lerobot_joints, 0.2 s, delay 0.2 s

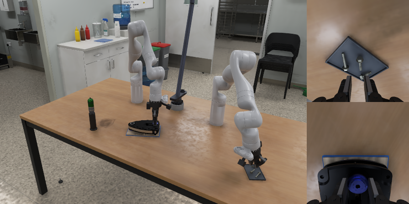R joints 40 41 -15 95 13 46 56, 375 43 80, 0 0 -100, 89 46 0, 32. L joints -30 55 -4 69 21 76 37, 468 657 74, -41 12 -91, -30 -95 1, 20. Camera 1561 783 844, -77 -49 -42, -54 84 0
{"right_j1.pos": 40.3, "right_j2.pos": 40.6, "right_j3.pos": -14.7, "right_j4.pos": 95.3, "right_j5.pos": 13.4, "right_j6.pos": 46.0, "right_j7.pos": 56.4, "right_grip.pos": 38, "left_j1.pos": -30.3, "left_j2.pos": 55.1, "left_j3.pos": -3.8, "left_j4.pos": 68.6, "left_j5.pos": 21.2, "left_j6.pos": 75.8, "left_j7.pos": 36.7, "left_grip.pos": 23}

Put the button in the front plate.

{"right_j1.pos": 40.6, "right_j2.pos": 41.7, "right_j3.pos": -14.4, "right_j4.pos": 95.3, "right_j5.pos": 13.7, "right_j6.pos": 44.9, "right_j7.pos": 56.2, "right_grip.pos": 34, "left_j1.pos": -30.3, "left_j2.pos": 55.1, "left_j3.pos": -3.8, "left_j4.pos": 68.6, "left_j5.pos": 21.2, "left_j6.pos": 75.9, "left_j7.pos": 36.7, "left_grip.pos": 23}
